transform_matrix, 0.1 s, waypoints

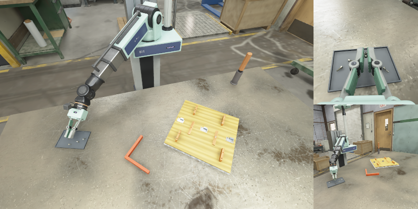R 601 -531 45, 82 -45 -36, -45 -89 9, 6. Base. Camera 1029 -201 670, -61 16 -77, 26 96 -1
matrix: 0.360 -0.450 0.817 0.601 -0.091 -0.888 -0.450 -0.531 0.928 0.088 -0.361 0.045; gripper: 0.006
base: 0.000 0.000 0.000

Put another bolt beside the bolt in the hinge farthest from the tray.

matrix: 0.624 -0.153 0.766 0.626 0.311 -0.851 -0.423 -0.445 0.717 0.503 -0.483 0.073; gripper: 0.005
